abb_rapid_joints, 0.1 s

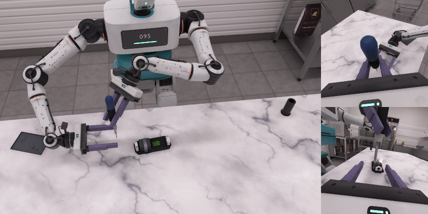R joints 50 58 -76 74 -11 74 -116, 453 -182 837, 0 100 -7, 100 0 0, 85. L joints 81 4 -75 103 53 -74 46, 461 -185 957, 45 -55 -71, -77 -63 0, 30. Torso joints 277. Base. Camera 1164 -101 1821, -65 11 -76, 16 99 0
T_ROB_R: MoveAbsJ [49.6,58.3,-76.0,73.6,-10.8,73.9,-115.8], vmax, fine, tool0;
T_ROB_R: g_MoveTo 84.7;
T_ROB_L: MoveAbsJ [81.5,4.4,-74.8,102.6,53.0,-73.7,45.6], vmax, fine, tool0;
T_ROB_L: g_MoveTo 30.4;
Set_torso [276.6];
Set_base [0.0,0.0,0.0];

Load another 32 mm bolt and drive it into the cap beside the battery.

T_ROB_R: MoveAbsJ [49.5,58.4,-76.0,73.6,-10.8,73.9,-115.8], vmax, fine, tool0;
T_ROB_L: MoveAbsJ [81.5,4.6,-74.7,102.9,53.1,-73.8,45.6], vmax, fine, tool0;
T_ROB_L: g_MoveTo 0.0;
Set_base [-0.1,0.0,0.0];
